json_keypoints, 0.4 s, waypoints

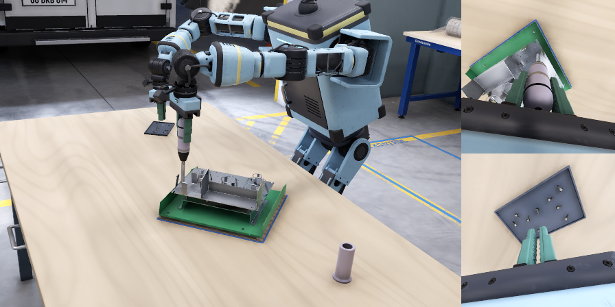R 499 -367 818, -2 7 -100, -77 -64 -3, 7. L 677 285 999, -1 0 -100, 0 -100 0, 36. Base. Camera 1231 1580 1546, -44 -81 -39, -89 46 6
{"right": {"points": [501.9, -375.3, 938.1, 509.7, -358.0, 818.8, 488.8, -375.5, 818.0]}, "left": {"points": [677.9, 284.7, 1119.1, 676.9, 256.7, 999.1, 676.7, 312.6, 999.1]}, "base": [0.0, 0.0, 0.000]}

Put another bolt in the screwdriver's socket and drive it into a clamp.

{"right": {"points": [505.9, -384.9, 915.7, 512.7, -370.5, 795.9, 489.7, -387.5, 796.0]}, "left": {"points": [677.7, 284.5, 1120.7, 676.6, 274.5, 1000.7, 676.5, 294.5, 1000.7]}, "base": [0.0, 0.3, 0.000]}
